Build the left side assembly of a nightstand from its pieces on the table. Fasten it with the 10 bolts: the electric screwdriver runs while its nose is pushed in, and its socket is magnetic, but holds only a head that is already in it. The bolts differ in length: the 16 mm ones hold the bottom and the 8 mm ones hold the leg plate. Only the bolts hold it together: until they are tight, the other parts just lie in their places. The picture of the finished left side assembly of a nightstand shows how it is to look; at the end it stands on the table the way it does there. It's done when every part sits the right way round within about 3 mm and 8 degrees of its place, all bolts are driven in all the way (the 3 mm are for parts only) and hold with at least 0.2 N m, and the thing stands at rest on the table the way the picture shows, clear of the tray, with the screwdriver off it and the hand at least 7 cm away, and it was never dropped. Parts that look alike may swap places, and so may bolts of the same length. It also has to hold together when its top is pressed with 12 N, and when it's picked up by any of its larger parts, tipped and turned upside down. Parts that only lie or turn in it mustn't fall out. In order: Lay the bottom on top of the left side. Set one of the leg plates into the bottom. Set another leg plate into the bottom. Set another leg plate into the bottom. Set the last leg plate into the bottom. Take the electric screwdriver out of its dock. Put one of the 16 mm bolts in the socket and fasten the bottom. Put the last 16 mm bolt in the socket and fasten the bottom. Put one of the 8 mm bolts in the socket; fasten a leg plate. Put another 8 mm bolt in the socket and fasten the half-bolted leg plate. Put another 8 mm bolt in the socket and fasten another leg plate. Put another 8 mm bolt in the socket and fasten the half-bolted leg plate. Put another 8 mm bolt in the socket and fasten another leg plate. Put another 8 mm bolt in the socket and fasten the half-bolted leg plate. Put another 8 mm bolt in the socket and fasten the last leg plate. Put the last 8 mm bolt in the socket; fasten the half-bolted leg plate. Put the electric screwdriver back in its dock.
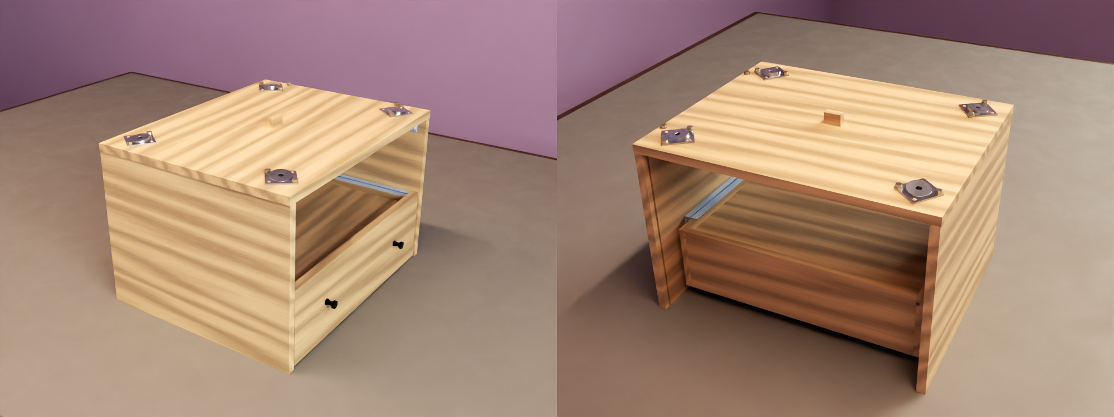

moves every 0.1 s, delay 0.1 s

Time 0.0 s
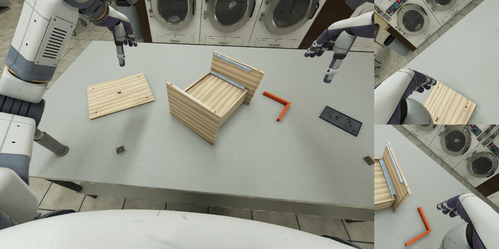C553 R592557345500600500508500600096t515488623i521606624m504606625r487607622l472604602e634561273 L455562370500600500492500400096t515512623i521394624m504394625r487393622l472396602e399567311

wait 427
Li498500500m500512501r500507501l500501500
Li496500500m500543488r500533498l502518507
Li495500500m501558464r502561474l505549500
Lm502543455r502554453l507562474
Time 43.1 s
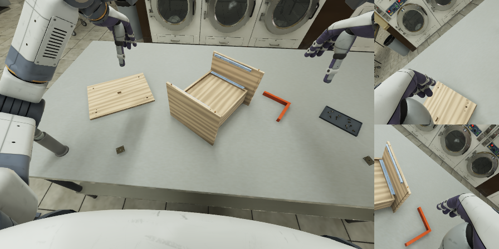C553 R592557345500600500508500600096t515488623i521606624m504606625r487607622l472604602e634561273 L455562370500600500492500400094t515512623i519394624m504412624r487406623l472401605e399567311

Li498500500m502519466r504529453l505542454
Lm501504486
Lm500502493l501500481
Lr500500494l501500493
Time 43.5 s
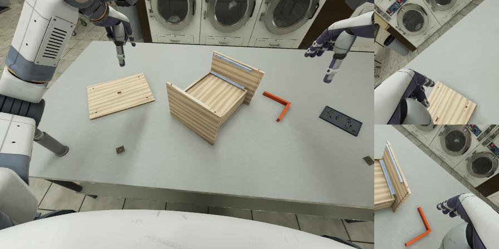C553 R592557345500600500508500600096t515488623i521606624m504606625r487607622l472604602e634561273 L455562370500600500492500400072t515512623i515395624m506456578r490460571l478461565e399567311

Lm500500497
Lr500500498
Ri499500500m500496500 Lr500500499
Ri497500500m500476497r500484501l500495502
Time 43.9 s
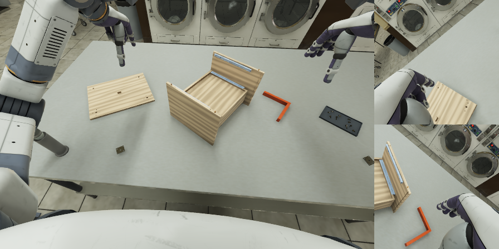C553 R592557345500600500508500600096t515488623i521606624m504606625r487607622l472604602e634561273 L455562370500600500492500400072t515512623i515394624m506456575r490460567l479461560e399567311

Ri496500500m501450480r500456492l502471507
Ri495500500m502446456r502438465l506442491
Rm502467457r503453448l507442463
Rm501488475r502480458l505469455
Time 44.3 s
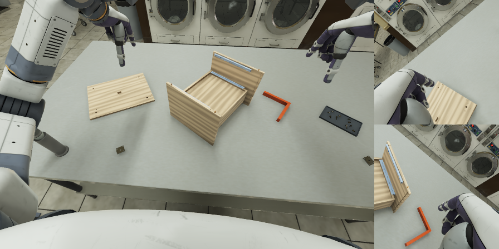C553 R592557345500600500508500600074t515488623i516605624m505549593r489549600l476556603e634561273 L455562370500600500492500400072t515512623i515394624m506456575r490460566l479461560e399567311

Rm500497493r501497481l501493468
Rm500499495l500500490
Rr500500498l501500498
Rr500500498l501500498
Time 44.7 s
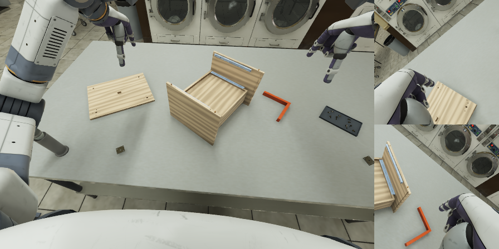C553 R592557345500600500508500600072t515488623i515605624m506543577r490539570l479538562e634561273 L455562370500600500492500400072t515512623i515394624m506456575r490460566l479461560e399567311

Rr500500498
Rr500500498
Rl500501499
Rr500501499
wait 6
R500498500 L500498500
R500492500e500492500 L500492500e500492500
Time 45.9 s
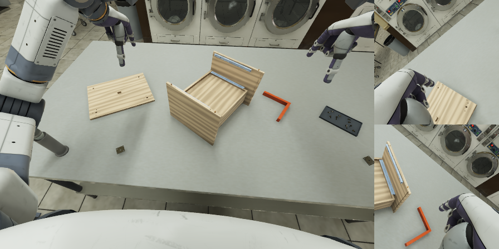C553 R592557345500600500508500600072t515488623i515605624m506544574r490540566l479539560e634561273 L455562370500600500492500400072t515512623i515394624m506456575r490460566l479461560e399567311

R500484500e500483500 L500484500e500483500
R500477500e500477499 L500477500e500477499
R500477499e500477499 L500477499e500477499
R500481500e500481499 L500481500
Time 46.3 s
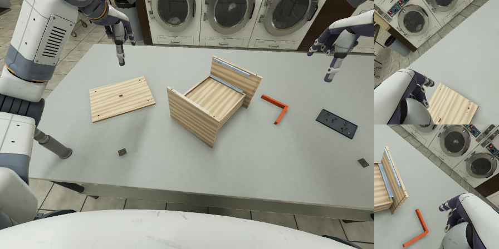C553 R592557345500600500508500600072t515488623i515605624m506544574r490540566l479539560e633562273 L455562370500600500492500400072t515512623i515394624m506456575r490460566l479461560e399568311

R500490500 L500490500
hold
hold
hold
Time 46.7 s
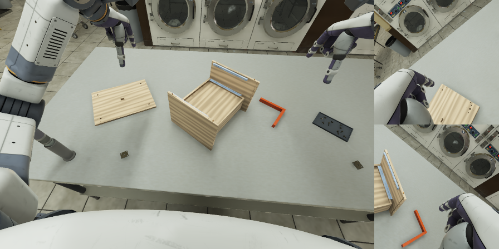C553 R592558345500600500508500600072t515488623i515605624m506544574r490540566l479539560e633562273 L455562370500600500492500400072t515512623i515394624m506456575r490460566l479461560e399567311

hold
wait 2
B500499500
B500490500
B500477500
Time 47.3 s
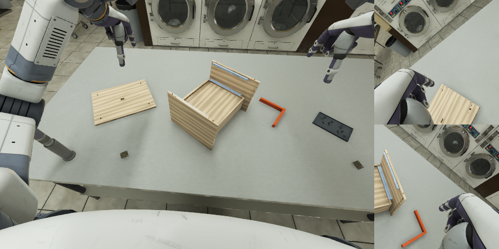C553 R592557345500600500508500600072t515488623i515605624m506544574r490540566l479539560e633562273 L455562370500600500492500400072t515512623i515394624m506456575r490460566l479461560e399567311

B500467500
B500469500
B500482500
hold
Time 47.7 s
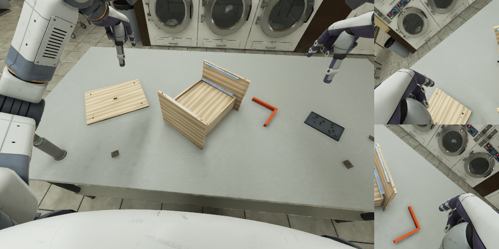C553 R592558345500600500509500600072t515488623i515605624m506544574r490540566l479539560e632562274 L455562370499600500492500400072t515512623i515394624m506456575r490460566l479461560e398567311

hold
hold
hold
L505499500
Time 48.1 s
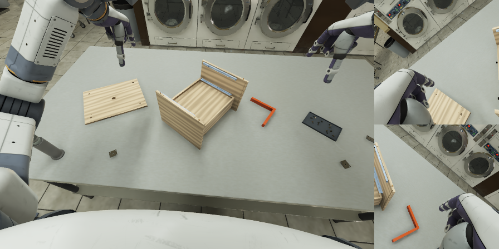C553 R593557345500600500508500600072t515488623i515605624m506544574r490540566l479539560e634562273 L455562370500600500492500400072t515512623i515394624m506456575r490460566l479461560e400567311

hold
hold
hold
hold
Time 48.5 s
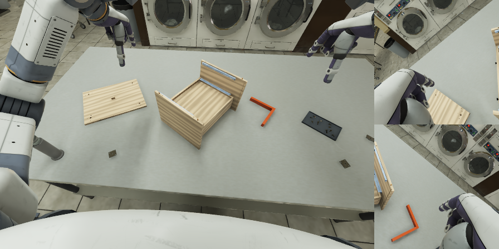C553 R592557345500600500508500600072t515488623i515605624m506544574r490540566l479539560e633562273 L455562370500600500492500400072t515512623i515394624m506456575r490460566l479461560e399567311

hold
hold
hold
hold
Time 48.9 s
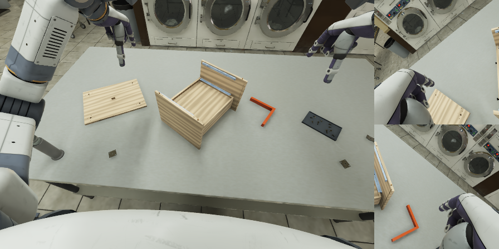C553 R592557345500600500508500600072t515488623i515605624m506544574r490540566l479539560e633562273 L455562370500600500492500400072t515512623i515394624m506456575r490460566l479461560e399567311

hold
Lt500499500i500501500
R501503498 L498503501500499500500t500488501i500511501e496498497
R501506495 L494509504500498500500t500488501i500512501e489496493
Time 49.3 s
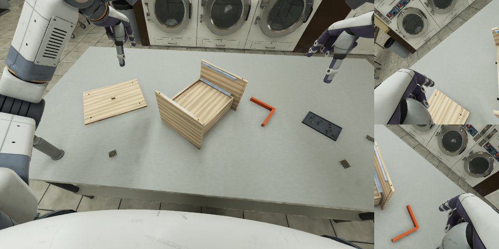C553 R592557345500600500508500600072t515488623i515605624m506544574r490540566l479539560e633562273 L455562370500600500492500400071t515512623i515395624m506456575r490460566l479461560e399567311

R501513489 L486519507500497500500t500487499i500515495
R501521483 L479529511500495500500t500489493i500514487
R502525480 L474537515500493500500t500487486i500513484
R503526480 L471542517500491500500t501489485i501510489e485513482
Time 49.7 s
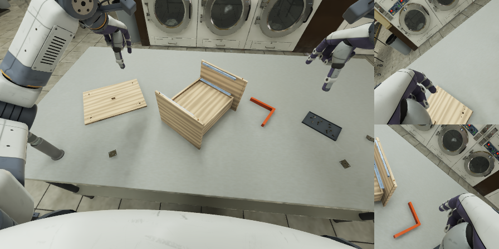C553 R593561342500600500508500600072t515488623i515605624m506544574r490540566l479539560e636563267 L451568372499600500495500400048t515497623i515412622m506456575r490460566l479461560e394568307

R503522483 L470543517500491500500t501489489i501510495
R502516488 L470543517500492500500t501489495i501506499
R501509493 L470544517500492500500t500494498i501504498m500500498r500499499l500500499e494519485
L469544518501491500500t501487496i502511495m500500497r500500497l500500498
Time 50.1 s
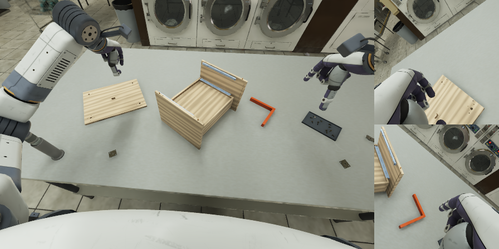C553 R594571335500600500508500600072t515488623i515605624m506544574r490540566l479539560e640564255 L439585379499600500507500400025t516482608i516427608m506456575r490460566l479461560e389574300

L469545518501491500500t502482493i503517492m500500497r500500497l501500497
L469544518500491501500t502483493i503515493m500500497r500500497
L470544517500492501500t501489497i501510498m500500497r500500497l501499497
L471542517501492500500t499512505i497488507m500500502r500500502l500500503
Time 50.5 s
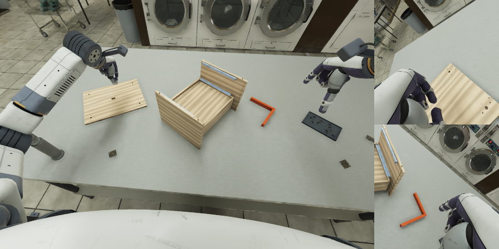C553 R594573333500600500508500600072t515488623i515605624m506544574r490540566l479539560e641563254 L424606387499600499521499402000t518462601i520444601m506456571r490460563l479461557e388580295

L470543517501491500500t499515506m500501504r500500502l500500503
L470542517501491500500
L473541516500492500500m500500502r500500502l500500501
L477539514500493500500i500499500m500499501l500500501
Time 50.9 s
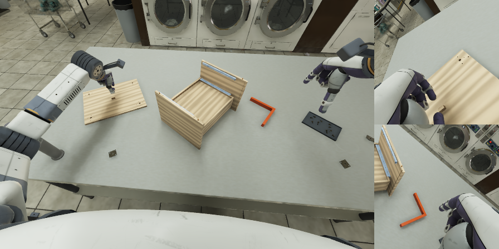C553 R594573333500600500508500600072t515488623i515605624m506544574r490540566l479539560e641563254 L412623394500600500532500405013t517473606i517433607m506457573r490460564l479461559e390585294

L483534510501495501500
L490527506501497501500
L495520503
L498515501
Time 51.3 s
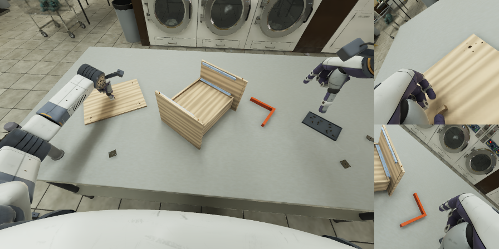C553 R594573333500600500508500600072t515488623i515605624m506544574r490540566l479539560e641563254 L404637398499600499539500408015t517474606i517432608m506457574r490460566l479461560e394589295

L500510500
L500508500
L500505501
hold
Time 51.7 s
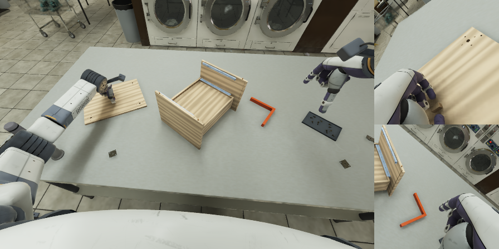C553 R594573333500600500508500600072t515488623i515605624m506544574r490540566l479539560e641563254 L404643398499600500539500408015t517474606i517431608m506456574r490460566l479461560e395591295

hold
hold
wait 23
L500501500
L500503500
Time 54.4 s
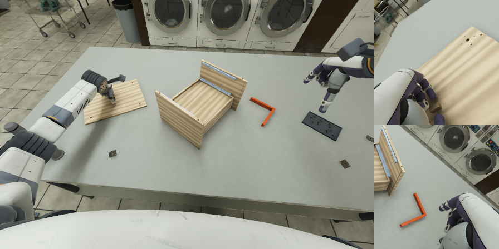C553 R594573333500600500508500600072t515488623i515605624m506544574r490540566l479539560e641563254 L404643399499600500539500408015t517474606i517431608m506456574r490460566l479461560e395591295

L499505500
L498505501
L499505500
L499506500
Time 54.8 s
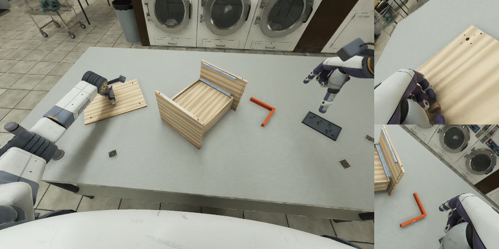C553 R594573333500600500508500600072t515488623i515605624m506544574r490540566l479539560e640563254 L403644399499600500539500408015t517474606i517432607m506456574r490460566l479461560e396591295

Lt500497500i500502500
L499505500t501489497i502510497m500500497r500499498l500500498
Lt502482493i503516493r500500497l501500497
Lt502482493i503516493m500500497r500500497
L500503500t502486495i502511496m500500497r500500497l501499497
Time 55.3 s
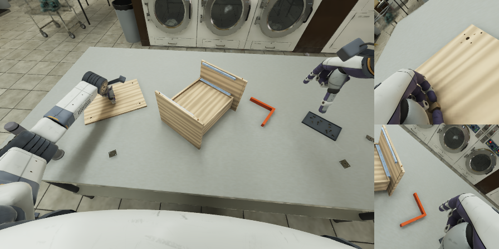C553 R594573333500600500508500600072t515488623i515605624m506544574r490540566l479539560e641563254 L403645399499600500540500408001t518465603i519441603m506456572r490460564l479461558e396591295

Lm500500497r500500497
L500504501i500510496m500500497r500500497l500500498
R499501502 L500506501t500490495i499509496m500500497r500500497l500500498
Lt501491495i500508496m500500497l500500498
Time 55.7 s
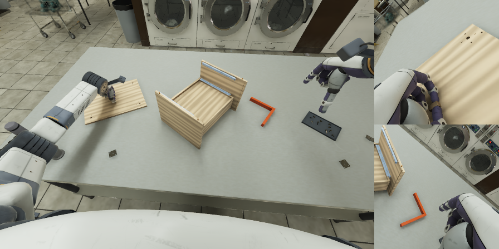C553 R594572334500600500508500600072t515488623i515605624m506544574r490540566l479539560e640563254 L403645399499600500540501408000t519463604i521443605m506456568r490460561l479460555e396591296

L499505500t501492496i501506497m500500497r500499497l500499498
Lt501488493i501510494m500500497l500499498
Lt501487493i501511494m500499498
Lt502483492i502515493m500499498r499499499l500499499
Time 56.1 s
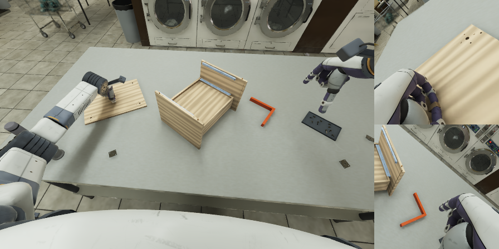C553 R594573333500600500508500600072t515488623i515605624m506544574r490540566l479539560e640563254 L403645399499600500540501408000t518463604i520443604m506456564r490459557l479459552e396592296

Li502515492
Lt502483491r500499499
Lr500498499
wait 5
Le519525496
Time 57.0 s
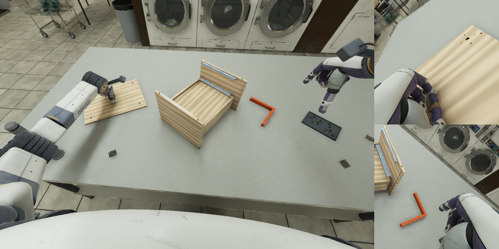C553 R594573334500600500508500600072t515488623i515605624m506544574r490540566l479539560e640563254 L403645399499600500539501408000t518463605i520444606m506455563r490457556l479458551e396591296

hold
Lt502482489i502515491
L499505500
L499503500
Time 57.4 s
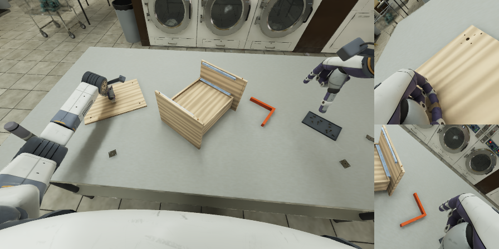C553 R594572333500600500508500600072t515488623i515605624m506544574r490540566l479539560e640563254 L403644399499600500540501408000t518463605i520445606m506455563r490457556l479458551e400597295

L500500500i502515491
L500496500
L500491500t502482488
L499488499t503480487i503517489
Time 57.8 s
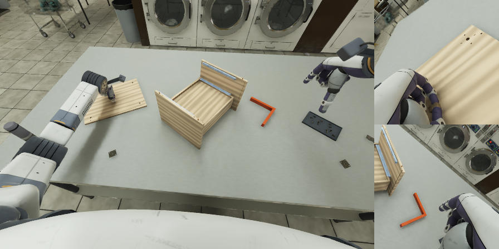C553 R594572333500600500508500600072t515488623i515605624m506544574r490540566l479539560e641563254 L403644399499600500540500408000t518462606i519445607m506455563r490457556l479458551e400597294

L500486499t503479487
L500490500
L500494501i504517487
Lt503480485i504518487
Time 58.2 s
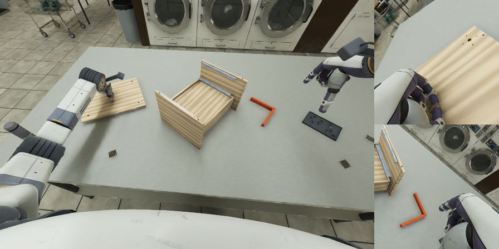C553 R594572333500600500508500600072t515488623i515605624m506544574r490540566l479539560e641563254 L403640399499600500539500408000t517462607i519445608m506455563r490457556l479458551e400596294

hold
hold
hold
hold
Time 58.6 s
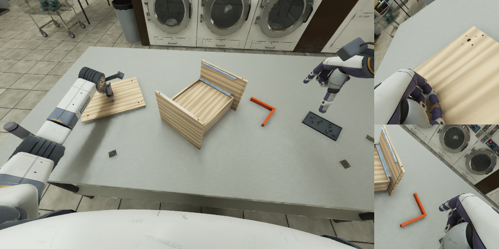C553 R594572333500600500508500600072t515488623i515605624m506544574r490540566l479539560e641563254 L403640399499600500539500408000t517462607i519445608m506455563r490457556l479458551e400596294

L500498500
hold
hold
hold
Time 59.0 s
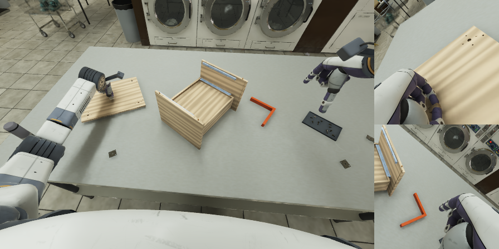C553 R594572333500600500508500600072t515488623i515605624m506544574r490540566l479539560e641563254 L403640399499600500539500408000t517462607i519445608m506455563r490457556l479458551e400596294

hold
hold
hold
hold
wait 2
